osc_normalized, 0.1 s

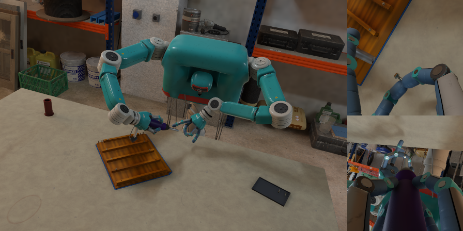R 433 -145 182, -62 62 -48, -79 -50 37, 29, tips 0 -21 123, 21 0 122, 0 22 122, -21 0 122. L 320 -29 87, 27 -60 -76, -91 -40 0, 0, tips 0 5 110, 75 0 122, 0 -6 110, -75 0 122. Base. Camera 1486 69 915, -84 -12 -53, -21 97 12

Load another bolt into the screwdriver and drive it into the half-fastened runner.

[-0.024, 0.020, 0.019, 0.036, -0.072, 0.038, 0.78, 0.000, 0.000, 0.000, 0.000, 0.000, 0.000, 0.000, 0.000, 0.000, 0.000, 0.000, 0.000, 0.000, 0.000, 0.000, 0.000, 0.000, 0.000, 1.00, 0.000, 0.000, 0.000, 0.000, 0.000, 0.000, 0.000, 0.000, 0.000, 0.000, 0.000, 0.000, 0.000, 0.000, 0.000]
